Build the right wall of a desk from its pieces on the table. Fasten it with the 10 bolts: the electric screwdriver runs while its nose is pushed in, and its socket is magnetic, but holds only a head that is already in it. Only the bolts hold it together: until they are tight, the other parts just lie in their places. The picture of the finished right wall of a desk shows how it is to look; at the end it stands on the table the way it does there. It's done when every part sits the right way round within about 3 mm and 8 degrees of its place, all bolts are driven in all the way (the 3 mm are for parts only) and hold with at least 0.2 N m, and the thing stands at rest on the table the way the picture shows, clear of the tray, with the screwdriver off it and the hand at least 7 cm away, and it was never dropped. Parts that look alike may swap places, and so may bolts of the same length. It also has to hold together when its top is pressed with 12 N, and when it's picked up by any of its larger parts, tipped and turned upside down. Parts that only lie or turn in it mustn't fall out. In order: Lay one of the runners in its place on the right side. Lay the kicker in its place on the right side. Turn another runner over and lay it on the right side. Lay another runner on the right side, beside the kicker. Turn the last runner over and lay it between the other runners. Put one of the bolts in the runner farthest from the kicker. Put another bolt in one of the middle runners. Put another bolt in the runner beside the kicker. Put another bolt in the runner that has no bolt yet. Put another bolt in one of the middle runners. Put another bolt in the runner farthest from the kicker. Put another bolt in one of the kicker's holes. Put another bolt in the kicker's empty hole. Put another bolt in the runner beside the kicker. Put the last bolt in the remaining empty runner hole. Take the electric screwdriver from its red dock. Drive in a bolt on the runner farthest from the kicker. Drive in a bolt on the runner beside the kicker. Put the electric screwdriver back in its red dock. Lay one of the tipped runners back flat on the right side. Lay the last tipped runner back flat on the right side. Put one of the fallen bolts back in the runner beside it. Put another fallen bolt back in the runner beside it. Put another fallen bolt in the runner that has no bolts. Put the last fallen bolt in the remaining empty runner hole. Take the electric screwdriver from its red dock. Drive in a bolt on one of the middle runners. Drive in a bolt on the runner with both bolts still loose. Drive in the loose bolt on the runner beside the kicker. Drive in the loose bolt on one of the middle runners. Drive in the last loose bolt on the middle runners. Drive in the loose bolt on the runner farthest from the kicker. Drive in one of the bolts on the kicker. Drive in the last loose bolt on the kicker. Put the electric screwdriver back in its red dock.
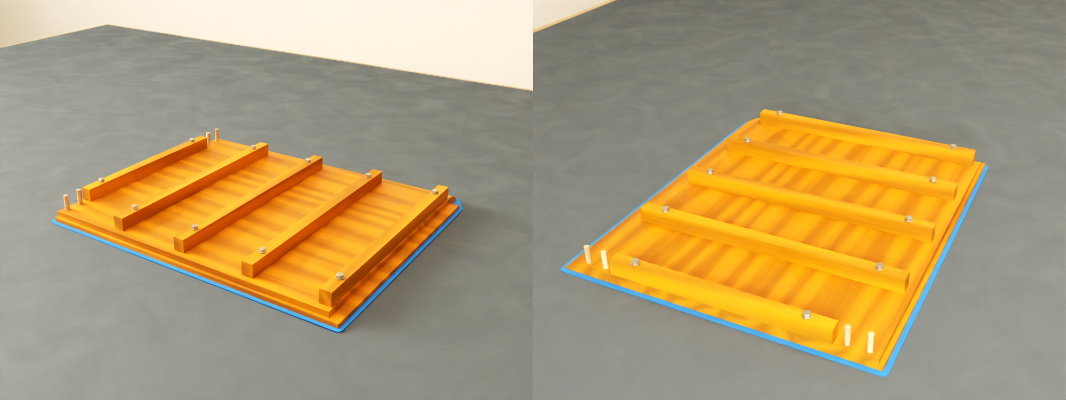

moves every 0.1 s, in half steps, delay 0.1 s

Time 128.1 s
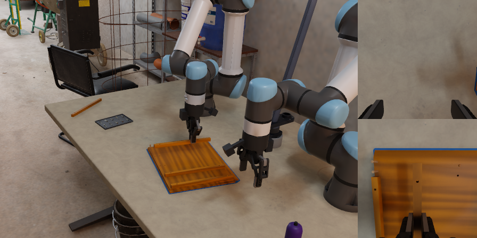C526 R522683584500600500531500405010 L560665490500600500469500595085

R501528501
R501534501
R500532500
R500526497
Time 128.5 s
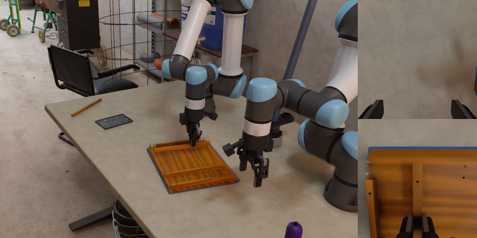C526 R522689584500600500531500405010 L560665490500600500469500595085

R501518499
R500510500
R500506500
hold
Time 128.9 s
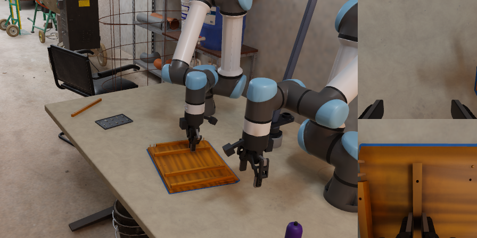C526 R522693584500600500531500405010 L560665490500600500469500595085

hold
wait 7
R501502499500500500516
hold
hold
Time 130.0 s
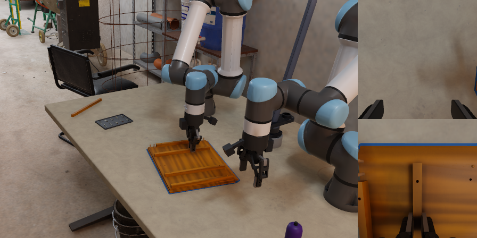C526 R522693583500600500531500405018 L560665490500600500469500595085

hold
R500498500
R500494500
R500486500500500500504
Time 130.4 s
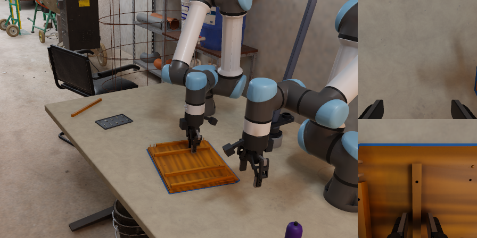C526 R522693583500600500531500405026 L560665490500600500469500595085

R500478500
R500468500500500500514
R500460500
R499454499500500500520
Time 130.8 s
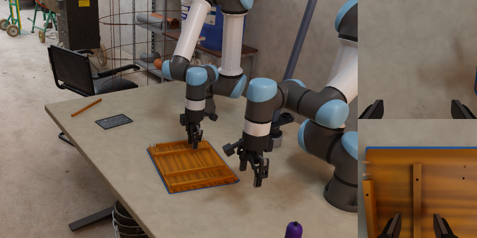C526 R522687583500600500531500405043 L560665490500600500469500595085

R499456499
R500460500500500500514
R499464501
R499472501501500499504
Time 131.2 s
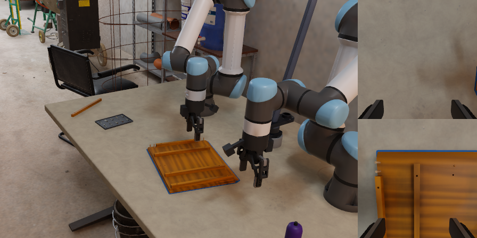C526 R522678583500600499531499405079 L560665490500600500469500595085

R499482501
R500490500
hold
R500498500
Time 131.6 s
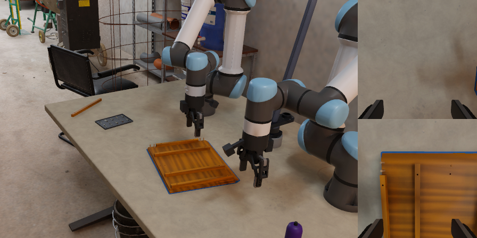C526 R522674584501600500531500405085 L560665490500600500469500595085

hold
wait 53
R497500503
R491502511
R479502521500498500500
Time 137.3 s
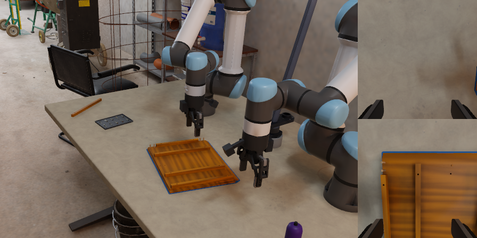C526 R521674584501600500531500405085 L560665490500600500469500595085

R464504538501496501500
R450506552501496501500
R438506560500496500500
R431506567500494500500
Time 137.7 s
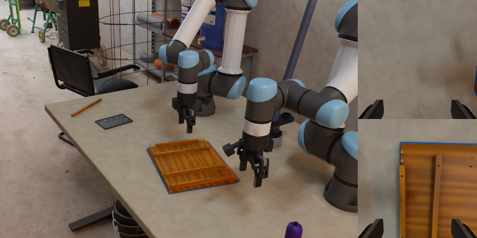C526 R513675593501600500534500406085 L560665490500600500469500595085

R429508568501494501500
R431510570501494501500
R429506571501494501500
R425504572501496501500
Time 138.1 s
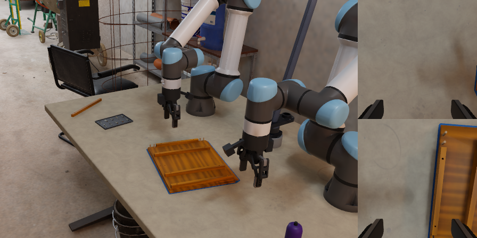C526 R498677608501600499538499408085 L560665490500600500469500595085

R428506569503496503500
R428508569503494503500
R429510568501494501500
R428510567501494501500
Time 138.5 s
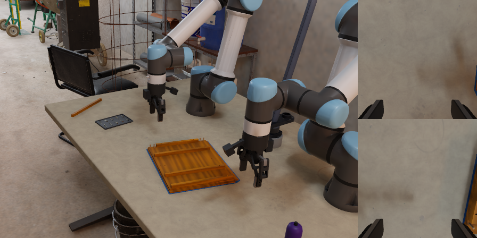C526 R482679624501600499542499409085 L560665490500600500469500595085

R428510569
R429510571503496500500
R431508570503494500500
R431508570503494503500
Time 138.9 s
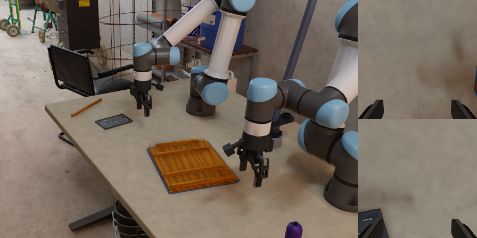C526 R467681639501600499545499411085 L560665490500600500469500595085

R431508570503494503500
R431508570501494501500
R429506568501494501500
R428506569501494501500
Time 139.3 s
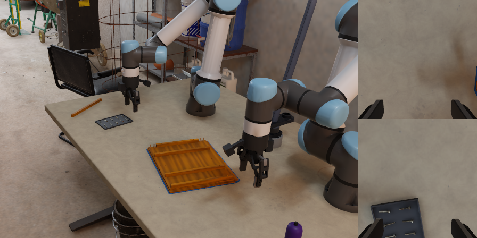C526 R452682654501600499549499413085 L560665490500600500469500595085

R425506566501494501500
R425508566503496500500
R428508567503496500500
R428508569501494501500
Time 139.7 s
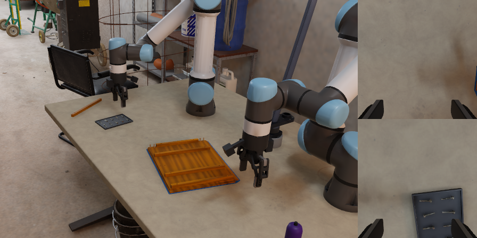C526 R437684668501600499553499415085 L560665490500600500469500595085

R429508571501494501500
R435506568501494501500
R441506560
R450504549501496501500
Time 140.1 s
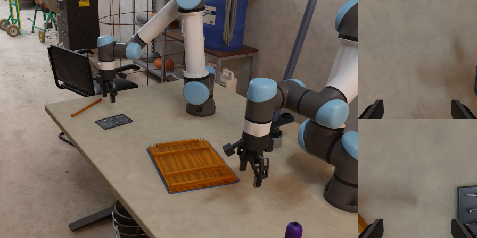C526 R422685684501600499556499417085 L560665490500600500469500595085

R465504533
R480502520
hold
R499500501
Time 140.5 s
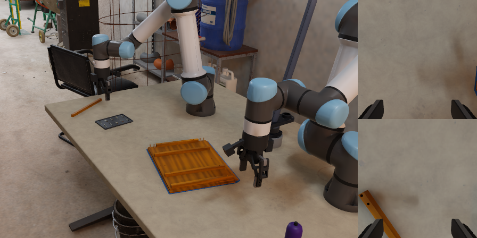C526 R416686690501600500558499418085 L560665490500600500469500595085

hold
hold
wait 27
R499500499500500500497
R495502497500496500500
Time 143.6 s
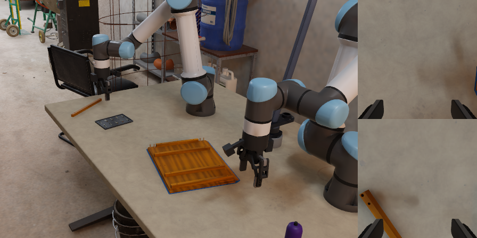C526 R416686690500600500558500418085 L560665490500600500469500595085

R490502495500492500492
R479502492500486500500
R467504487500480500488
R457506482500474500500
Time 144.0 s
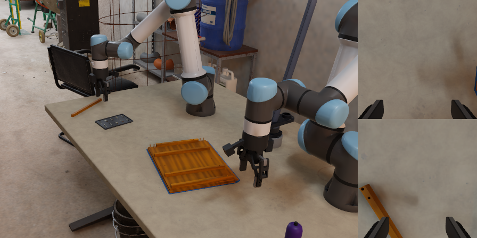C526 R413686689500600500562500422074 L560665490500600500469500595085

R450506477499468501489
R449504479500466503500
R450504477501466501491
R453506477500468500500
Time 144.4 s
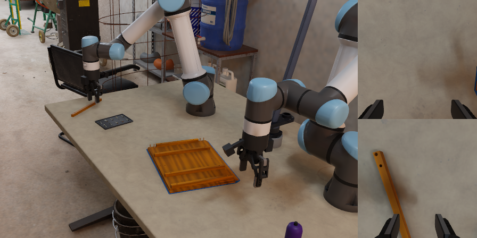C526 R403687685500600500578500438048 L560665490500600500469500595085

R457512482500472500496
R468520485499480501500
R479524492499488501500
R489524497499494501500
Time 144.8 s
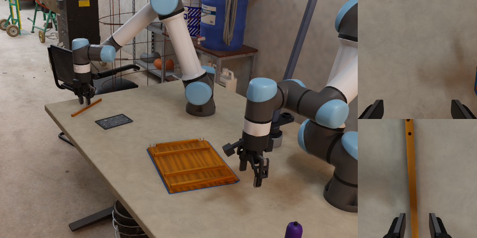C526 R394690681501600500589499455033 L560665490500600500469500595085

R497522497500496500497
R500518500
R500512500
R500506500
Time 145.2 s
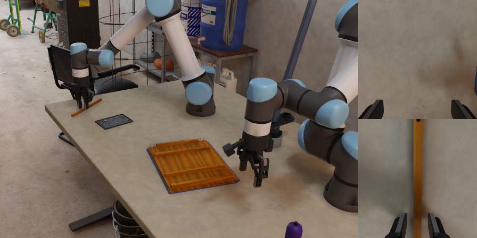C526 R392695680501600500591499459030 L560665490500600500469500595085

hold
hold
R500500500501500501470
hold
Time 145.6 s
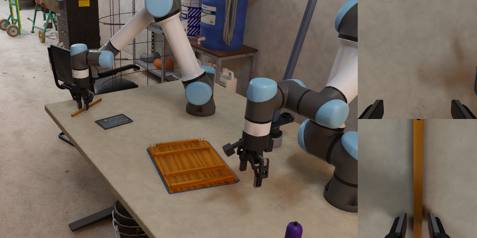C526 R392695680501600500591500459030 L560665490500600500469500595085

hold
hold
hold
hold
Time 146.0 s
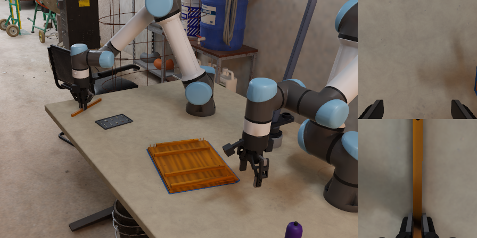C526 R392696680500600500591500459010 L560665490500600500469500595085

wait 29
R500492500 L493498504503500500500
R501484499 L484496512507498502496
R506472492497502497500 L467492524511496503500
R515464484495504491500 L450488534518496505497
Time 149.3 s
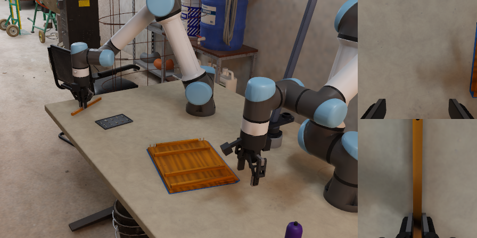C526 R393693680500600500591500458010 L558664492499600503468497595081

R533458471493506483500 L434482546524496508500
R552460459489508475500 L422478553525496510495
R562462450485510471500 L421478559528494510500
R571470445482510468500 L427480559529494512495
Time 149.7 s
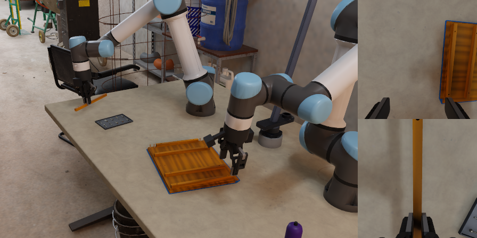C526 R401684673513599493588485454010 L543660503493598519466480592072

R574472442481510466500 L436478567532494515500
R573470441479510465500 L447476576532494515495
R572468439479512465500 L454474584533492516500
R569468439478512466500 L458476588533492516495
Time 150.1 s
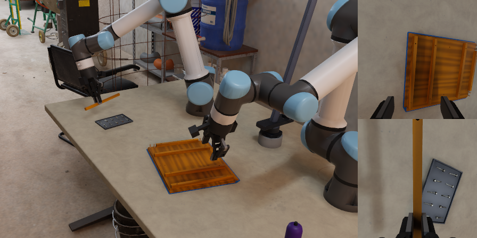C526 R417678660534591478578459452010 L530655518484591539464458583062

R567468440476512467500 L462476593534492518500
R569468439476512467500 L465474593534492518495
R569470439476510467500 L465472590534494518500
R570472440476510467500 L462472590534494518495
